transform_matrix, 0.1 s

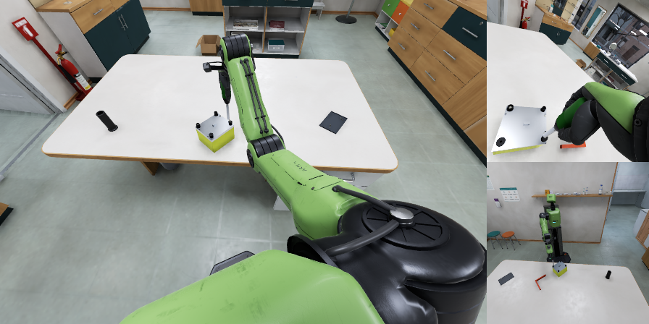R 697 -193 1018, 0 1 -100, 99 -12 -1, 28, tips 15 24 124, 23 67 125, 7 67 125, -10 43 56. Base. Head -22 56. Camera 117 -27 1435, 52 -21 -83, -38 -93 0
matrix: 0.123 0.992 -0.003 0.697 0.992 -0.123 0.015 -0.193 0.014 -0.005 -1.000 1.018; gripper: 0.028; thumb: 0.015 0.024 0.124; index: 0.023 0.067 0.125; middle: 0.007 0.067 0.125; ring: -0.010 0.043 0.056
base: 0.000 0.000 0.000
head: -0.385 0.977

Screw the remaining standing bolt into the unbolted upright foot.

matrix: 0.123 0.992 -0.003 0.697 0.992 -0.123 0.015 -0.193 0.014 -0.005 -1.000 1.020; gripper: 0.013; thumb: 0.018 0.057 0.112; index: 0.021 0.050 0.120; middle: 0.006 0.053 0.119; ring: -0.010 0.042 0.056
head: -0.385 0.975
